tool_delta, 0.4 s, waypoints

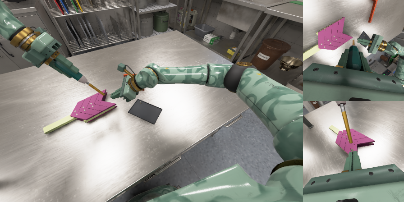R -173 407 350, -82 57 2, 1 -2 100, 2. L -296 274 350, 53 85 -1, 85 -53 -2, 30. Base. Head -18 52. Camera 498, 0 79 62, 100 0 0

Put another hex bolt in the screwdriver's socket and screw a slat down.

R501500524499504503498 L500500499500500500470 B500500500 E501500
